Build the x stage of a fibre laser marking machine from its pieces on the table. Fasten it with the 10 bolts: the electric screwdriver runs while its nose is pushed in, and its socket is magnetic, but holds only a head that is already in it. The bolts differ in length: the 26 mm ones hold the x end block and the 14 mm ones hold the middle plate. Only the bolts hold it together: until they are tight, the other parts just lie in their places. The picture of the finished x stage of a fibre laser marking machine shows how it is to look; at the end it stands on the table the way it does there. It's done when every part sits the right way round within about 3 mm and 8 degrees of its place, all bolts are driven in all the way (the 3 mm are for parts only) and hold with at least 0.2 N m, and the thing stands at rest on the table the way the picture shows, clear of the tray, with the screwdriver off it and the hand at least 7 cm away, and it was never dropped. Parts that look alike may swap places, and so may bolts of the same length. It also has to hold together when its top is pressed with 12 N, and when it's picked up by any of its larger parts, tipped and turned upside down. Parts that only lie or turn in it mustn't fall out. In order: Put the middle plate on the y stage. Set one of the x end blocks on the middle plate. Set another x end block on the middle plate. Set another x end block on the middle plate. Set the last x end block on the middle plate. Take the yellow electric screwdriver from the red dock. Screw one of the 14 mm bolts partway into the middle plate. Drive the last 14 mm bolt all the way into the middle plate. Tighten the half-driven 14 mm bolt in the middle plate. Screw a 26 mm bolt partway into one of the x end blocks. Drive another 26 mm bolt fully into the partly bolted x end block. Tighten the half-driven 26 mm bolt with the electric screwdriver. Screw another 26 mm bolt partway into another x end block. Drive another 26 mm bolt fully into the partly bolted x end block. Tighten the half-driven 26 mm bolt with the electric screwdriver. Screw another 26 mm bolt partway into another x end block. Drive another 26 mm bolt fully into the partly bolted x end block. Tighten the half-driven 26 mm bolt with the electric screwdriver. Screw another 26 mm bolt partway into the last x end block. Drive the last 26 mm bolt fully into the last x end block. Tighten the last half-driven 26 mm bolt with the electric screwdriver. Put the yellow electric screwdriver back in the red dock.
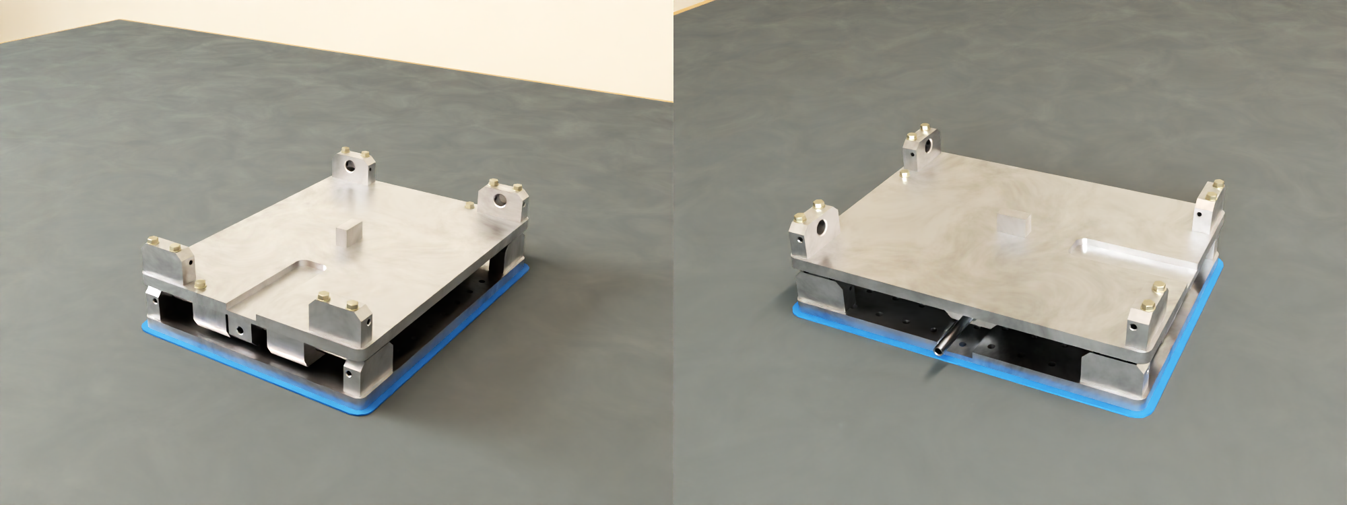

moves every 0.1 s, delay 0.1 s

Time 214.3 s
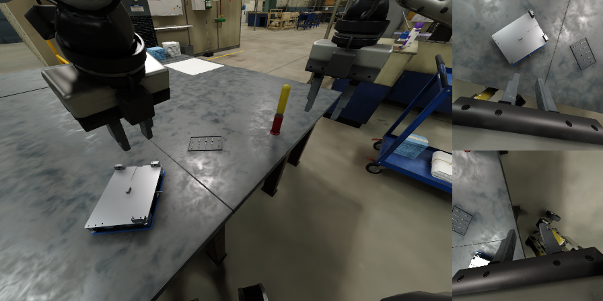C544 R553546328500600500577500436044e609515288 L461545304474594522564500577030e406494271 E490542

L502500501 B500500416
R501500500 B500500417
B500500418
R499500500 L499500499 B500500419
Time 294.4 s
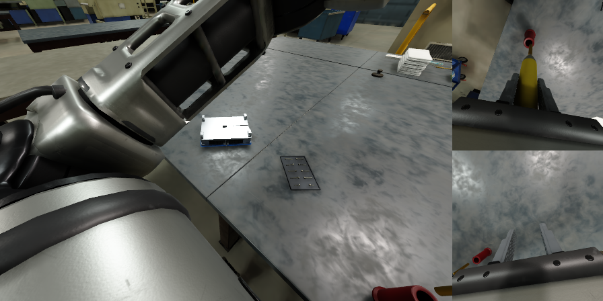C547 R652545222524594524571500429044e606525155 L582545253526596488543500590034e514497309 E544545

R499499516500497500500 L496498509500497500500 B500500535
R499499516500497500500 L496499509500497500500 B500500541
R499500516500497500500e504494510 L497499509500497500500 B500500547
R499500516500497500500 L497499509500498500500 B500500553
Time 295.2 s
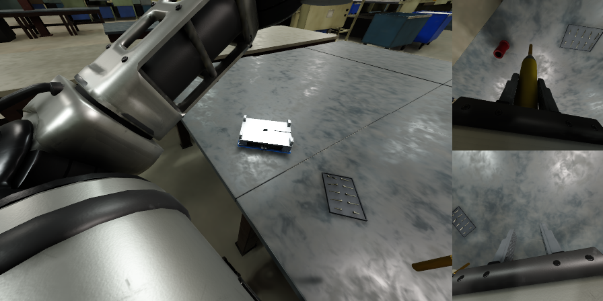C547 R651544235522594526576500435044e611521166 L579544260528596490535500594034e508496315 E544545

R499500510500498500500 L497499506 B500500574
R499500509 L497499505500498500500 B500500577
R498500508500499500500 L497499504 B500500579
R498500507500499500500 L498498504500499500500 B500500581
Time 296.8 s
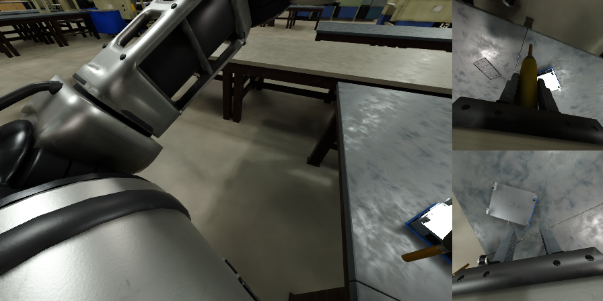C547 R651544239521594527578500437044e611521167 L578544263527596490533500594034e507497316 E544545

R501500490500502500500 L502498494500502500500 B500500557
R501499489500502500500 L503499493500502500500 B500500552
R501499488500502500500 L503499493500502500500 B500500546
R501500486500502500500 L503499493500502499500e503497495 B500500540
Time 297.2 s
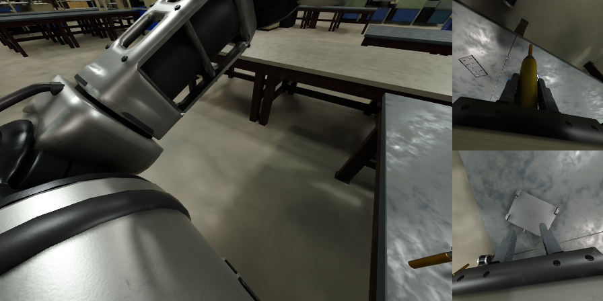C547 R652544235522594526576500435044e610522163 L580544260527596490536500593034e510497314 E544545

R501500485500503500500 L503499492500503499500 B500500534
R501500484500503500500 L503499491500503500500 B500500527
R500500484500503500500 L504499491500503500500 B500500521
R500500483500503500500 L504499491500503500500 B500500514
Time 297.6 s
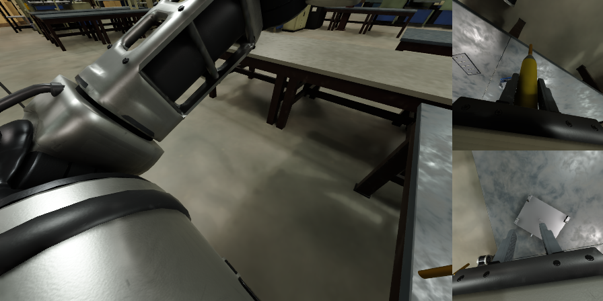C547 R652545228523594525573500432044e607523157 L581545256527596488540500592034e513497311 E544545

R500499484500503500500 L503498491500503500500 B500500507
R501499484500503500500 L503498491500503500500 B502500502
R501500486500502500500 L502499492 B509500500
R500501490500501500500 L502500495500501500500 B520500500
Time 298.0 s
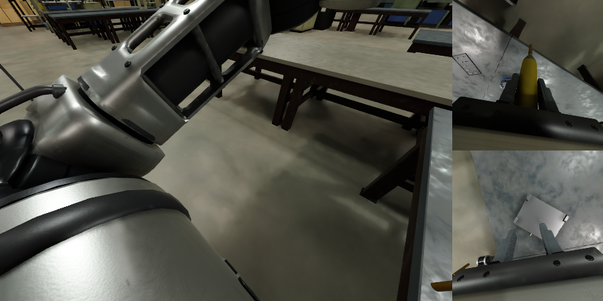C547 R652544221524594524570500429044e605525153 L583544253526596487544500590034e516498309 E544545

R500501496500501500500 B530500500
R501501499 L502500500 B539500500
L500499500 B548500500
B555500500
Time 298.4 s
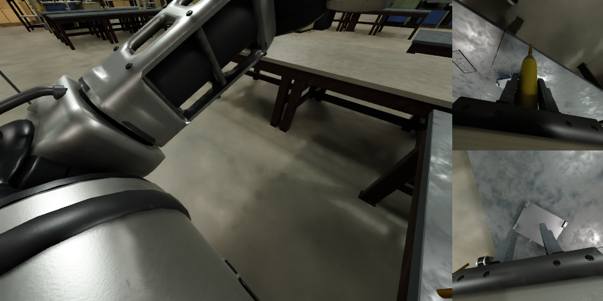C547 R652544219525594524569500428044e606525154 L583544251526596487544500590034e518498310 E544545

B560500500
B563500500
B566500500
B567500500
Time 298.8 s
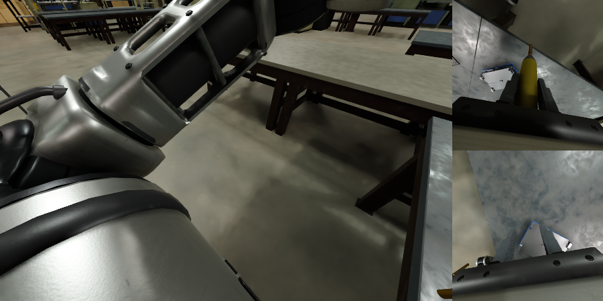C547 R652544219525594524569500428044e606525154 L583544251526596487544500590034e519498310 E544545

B567500500
B564500500
B560500500
B555500500
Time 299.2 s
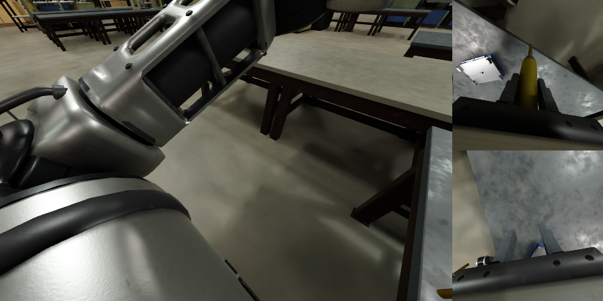C547 R652545219525594524569500428044e606525154 L583544251526596487544500590034e518498310 E544545

B548500500
B540500500
B531500500
B521500500
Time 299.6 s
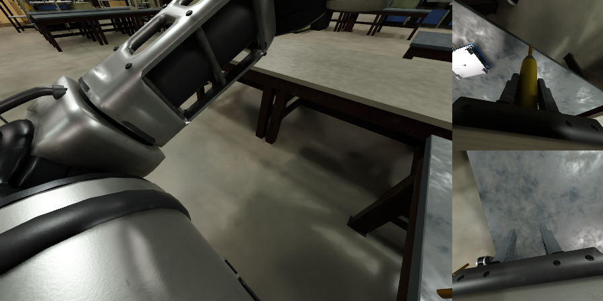C547 R652545219524594524569500428044e605525152 L583545252526596487544500590034e517498309 E544545

B511500500
B503500499
R499499497 L500498498500501500500 B500500494
R499500493500501500500 L501499495500502500500 B499500487
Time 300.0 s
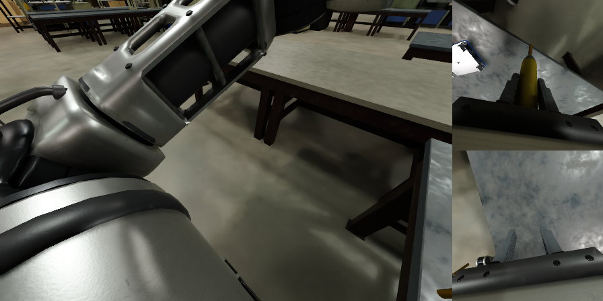C547 R652544219525594524569500428044e603525151 L583544251526596487544500590034e517498307 E544545

R500500487500503500500 L502499492500503500500 B500500480
R500500484500503500500 L503499491500503499500 B501500474
R499499484500503500500 L503499491500502499500 B501500467
R499500484500503500500 L503499491500503500500 B500500461
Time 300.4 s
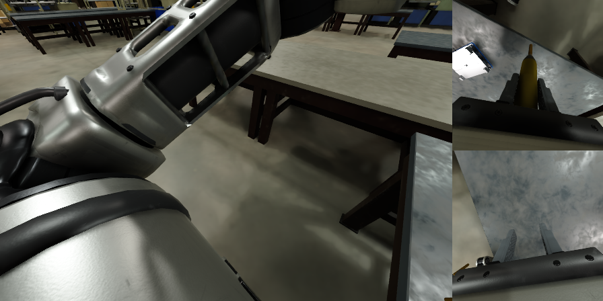C547 R652545214525594523567500426044e600527146 L584545248526596486548500588034e519498305 E544545

R499500483500503500500 L502498490500503500500 B500500455
R499500484500503500500 L502498491500503500500 B500500450
R498500486500503500500 L502499492 B500500444
R498500486 L501499492500502500500 B500500439
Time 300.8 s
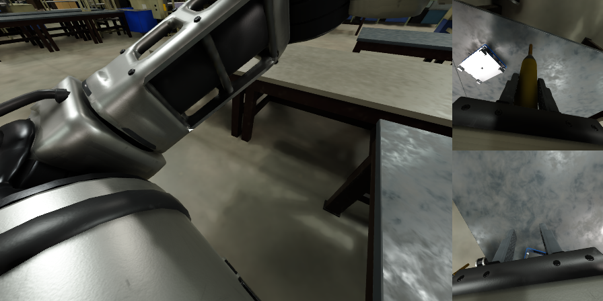C547 R651545207526594522563500423044e597528141 L585544244525596485552500586034e522499302 E544545

R499499486500502500500 L501499491500503499500 B500500435
R499500488500502500500 L501499493 B500500431
R498500490500502500500 L501499494500502500500e501498495 B500500427
R498500490500502500500 L501498494500502500500 B500500424
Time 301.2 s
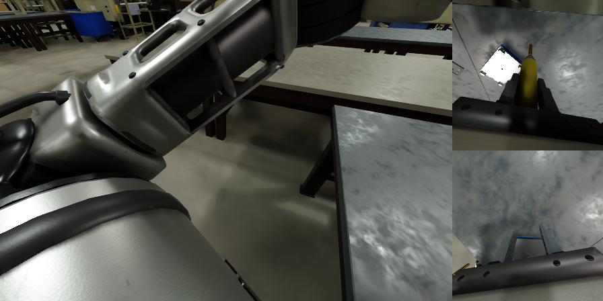C547 R651545201527594521561500421044e594530138 L586545241525596484554500584034e524499299 E544545

R499499491500502500500 L501499495500502500500 B500500421
R499499493 L501499496 B500500419
R499500494500501500500 L500499497 B500500418
R499500495 L500499497500501500500 B500500417
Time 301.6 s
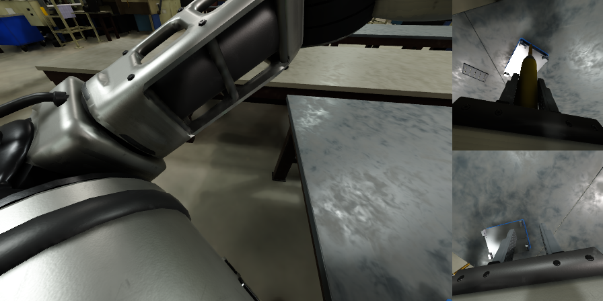C547 R650544198528594520559500419044e592531136 L586544239524596484556500583034e524499297 E544545

R499500497500501500500 B500500417
R499500498 L499499499 B500500417
B500500417
B500500418
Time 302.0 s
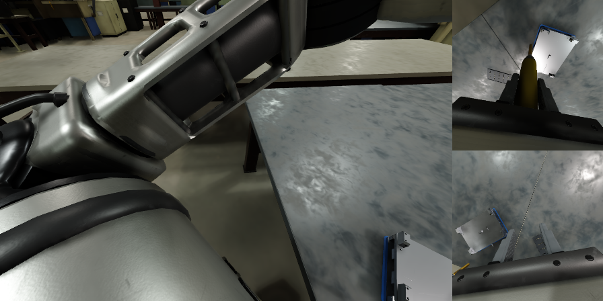C547 R650544196528594520558500419044e591531136 L586544238524596484557500582034e525499297 E544545

R500500502 L500498501 B500500421
R500500504 L500499502 B500500423
R501500506499499500500 L499499503499499500500 B500500426
R501500506 L499499504 B500500429
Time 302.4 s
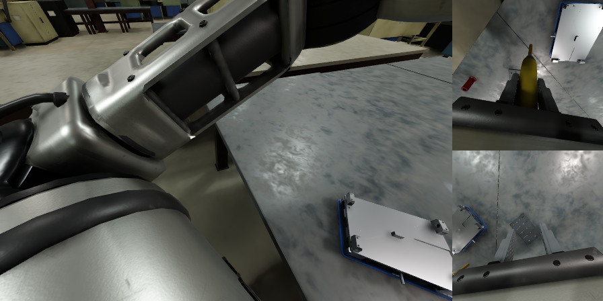C547 R650544197528594520558500419044e593530137 L586544239524596484557500582034e524499298 E544545

R501500507500498500500 L499499505500498500500 B500500433
R501500508 L498499505 B500500437
R501500510500498500500 L498498506500498499500 B500500442
R501499512500498500500 L499498507500498499500 B500500447
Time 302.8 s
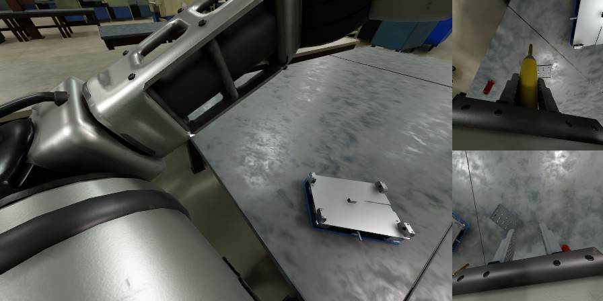C547 R651544201527594521560500420044e595530140 L586544241524596484555500584034e523499300 E544545

R501499512500498500500 L498499508500498500500 B500500452
R501500512500498500500 L498499508500498500500 B500500458
R501500514500497500500 L498499508500497500500 B500500464
R501500515500497500500 L498499508500497500500 B500500471
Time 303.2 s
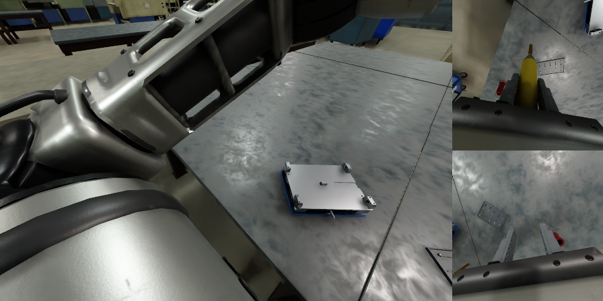C547 R651544206526594522563500422044e598528143 L585544244525596485552500585034e521498303 E544545

R501500516500497500500 L497499509500497500500 B500500477
R501500516500497500500 L497499510500497500500 B500500484
R501500517500497500500 L497499510500497500500 B500500490
R500500517500497500500 L497499510500497500500e494496506
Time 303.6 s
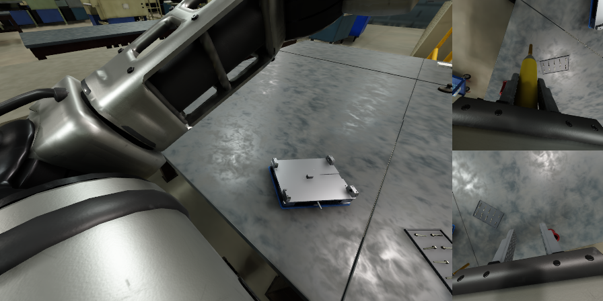C547 R652544213525594523567500425044e602527148 L584544248526596486548500588034e518498306 E544545

R500500515500498500500 L497498509500498500500
R500500511500498500500 L497498506500498500500
R500500507 L498499504
R500499503
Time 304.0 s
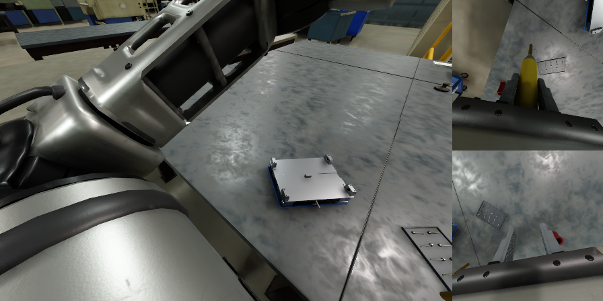C547 R652545219524594524569500428044e604526152 L583544251526596487545500589034e516497308 E544545

hold
hold
hold
R500500500
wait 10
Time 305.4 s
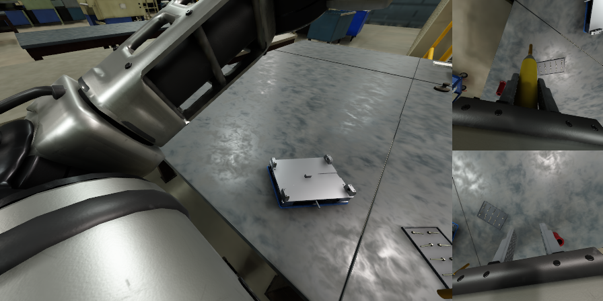C547 R652544219524594524569500428044e604526152 L583544251526596487545500589034e516497308 E544545

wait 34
E486500
E460501
E427502
E396503
E372503
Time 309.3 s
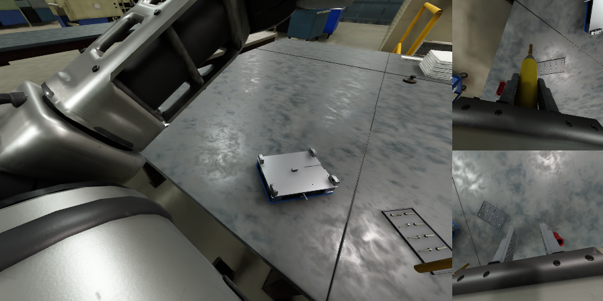C547 R651544249519594528582500443044e617525173 L577544267528596492527500596034e500497309 E533546

E360503
E361503
E374503
E399503
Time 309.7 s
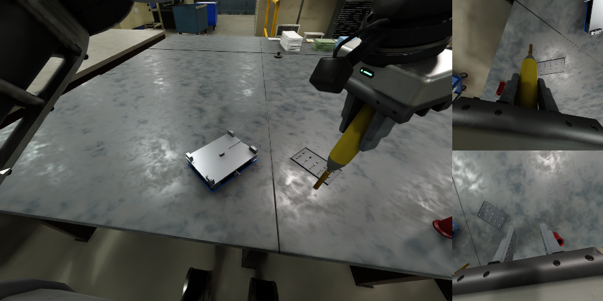C548 R614544330500594534600500498044e628525248 L542544304527596509468500595034e455497296 E499546

E433502
hold
hold
hold
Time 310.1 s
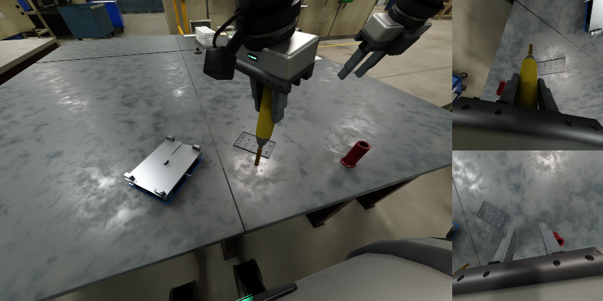C548 R580544359491594533596500527044e617525285 L519544313524596517442500582034e438497280 E482547

hold
hold
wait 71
R499501500500500500492
R490513498498505500500
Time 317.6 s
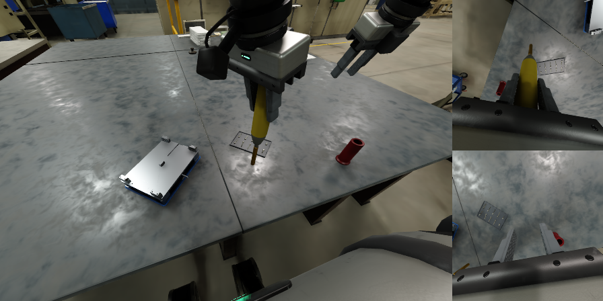C548 R579544360490594533596500528039e616525286 L518544313523596517442500581034e437497280 E482547

R479529495495510501490
R473537494493513501500
R472538493493514501492
R471538492494514501500
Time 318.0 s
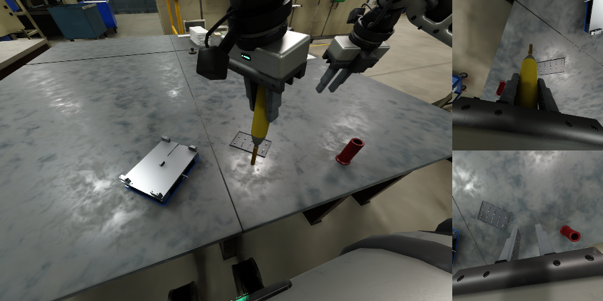C548 R568559357495597525599503510021e614526289 L518544313523596517442500581034e437497280 E482547

R472537491494513501493
R472537492493513501500
R472538493493514501495
R471538493494514501500
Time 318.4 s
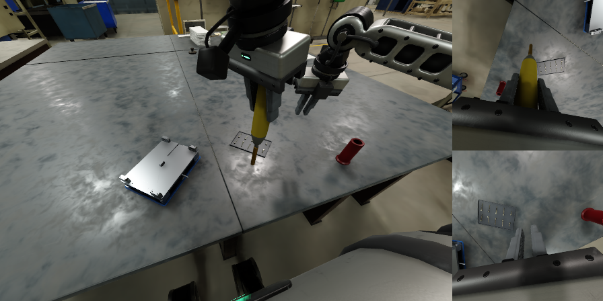C548 R556575354498599516599504489009e609529296 L518544313523596517442500581034e437497280 E482547

R471537493494513501500e483504519
R472537493494513500500
R473537493494514500500
R474537493494513501500
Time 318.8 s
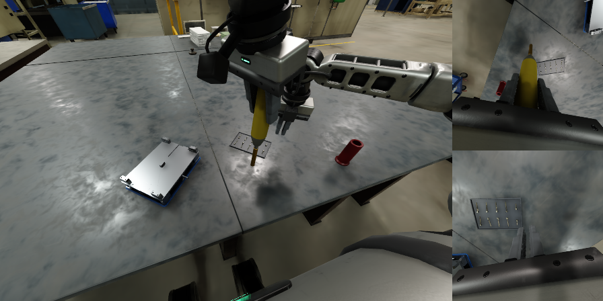C548 R543593351500600507595502468009e601533304 L518545313523596517442500581034e437497280 E482547

R476535493494512501500
R480532494496509500500
R485528496497506500500
R492518498498504500500
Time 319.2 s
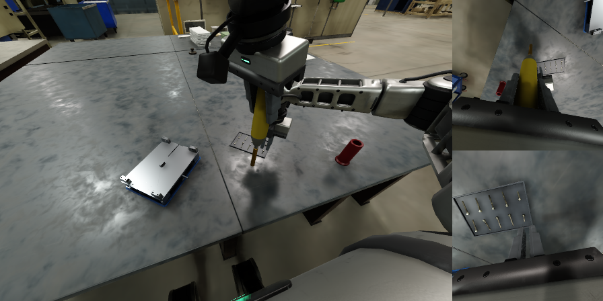C548 R535607348500600500589500455009e594538310 L518545313523596517442500581034e437497280 E482547

R498507499
hold
hold
hold
